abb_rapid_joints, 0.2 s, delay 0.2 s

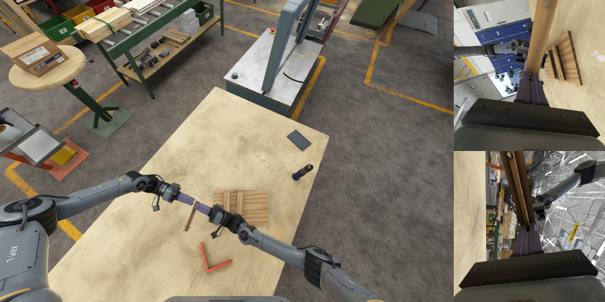R joints 8 15 -76 69 17 46 87, 301 140 167, 37 89 26, -46 -7 89, 5. L joints 55 51 -108 82 -28 60 80, 320 169 182, -34 -91 -24, 46 6 -89, 6. Torso joints 577. Base. Head 0 64. Camera 222 0 929, 44 0 -90, 0 -100 0
T_ROB_R: MoveAbsJ [7.9,14.6,-76.0,68.7,16.6,45.9,87.2], vmax, fine, tool0;
T_ROB_R: g_MoveTo 5.2;
T_ROB_L: MoveAbsJ [55.4,51.5,-108.3,82.0,-27.5,60.5,80.0], vmax, fine, tool0;
T_ROB_L: g_MoveTo 6.2;
Set_torso [577.2];
Set_base [0.0,0.0,0.0];
Set_head [0.1,64.1];

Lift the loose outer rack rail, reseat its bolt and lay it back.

T_ROB_R: MoveAbsJ [7.7,14.7,-75.7,68.3,16.7,46.9,87.5], vmax, fine, tool0;
T_ROB_R: g_MoveTo 0.0;
T_ROB_L: MoveAbsJ [56.0,51.7,-108.9,81.7,-28.0,60.9,79.5], vmax, fine, tool0;
T_ROB_L: g_MoveTo 0.2;
Set_base [0.1,0.1,0.0];
Set_head [0.2,64.1];
